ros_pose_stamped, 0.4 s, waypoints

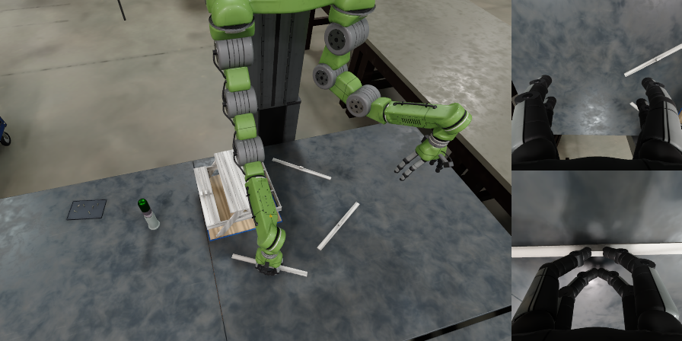R 579 -206 779, 0 -1 -100, 49 87 -1, 13, tips 19 -14 146, 18 15 146, -18 7 146, -18 -4 146. L 460 400 1035, 0 0 -100, 0 -100 0, 126, tips 18 74 147, 18 -74 147, -18 -74 147, -18 74 147. Base. Camera 979 -366 1909, -60 16 -78, 26 97 0
right_pose: {position: {x: 0.5791, y: -0.2060, z: 0.7786}, orientation: {x: 0.253, y: 0.968, z: -0.003, w: 0.002}}
right_gripper: {position: 0.0128}
right_thumb: {thumb_x: 0.0186, thumb_y: -0.0136, thumb_z: 0.1459}
right_index: {index_x: 0.0184, index_y: 0.0151, index_z: 0.1455}
right_middle: {middle_x: -0.0184, middle_y: 0.0068, middle_z: 0.1458}
right_ring: {ring_x: -0.0184, ring_y: -0.0039, ring_z: 0.1461}
left_pose: {position: {x: 0.4599, y: 0.3998, z: 1.0349}, orientation: {x: -1.000, y: 0.001, z: 0.001, w: 0.000}}
left_gripper: {position: 0.1261}
left_thumb: {thumb_x: 0.0184, thumb_y: 0.0740, thumb_z: 0.1466}
left_index: {index_x: 0.0184, index_y: -0.0741, index_z: 0.1465}
left_middle: {middle_x: -0.0184, middle_y: -0.0741, middle_z: 0.1465}
left_ring: {ring_x: -0.0184, ring_y: 0.0741, ring_z: 0.1465}
base: {forward: 0.0000, left: 0.0000, turn_left: 0.000}

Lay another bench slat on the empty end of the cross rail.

right_pose: {position: {x: 0.5793, y: -0.2059, z: 0.8077}, orientation: {x: 0.231, y: 0.973, z: -0.003, w: 0.002}}
right_gripper: {position: 0.0000}
right_thumb: {thumb_x: 0.0186, thumb_y: -0.0032, thumb_z: 0.1415}
right_index: {index_x: 0.0184, index_y: 0.0003, index_z: 0.1397}
right_middle: {middle_x: -0.0184, middle_y: -0.0081, middle_z: 0.1381}
right_ring: {ring_x: -0.0184, ring_y: 0.0127, ring_z: 0.1374}
left_pose: {position: {x: 0.4598, y: 0.3998, z: 1.0350}, orientation: {x: -1.000, y: 0.001, z: 0.002, w: 0.001}}
base: {forward: 0.0001, left: 0.0000, turn_left: 0.000}
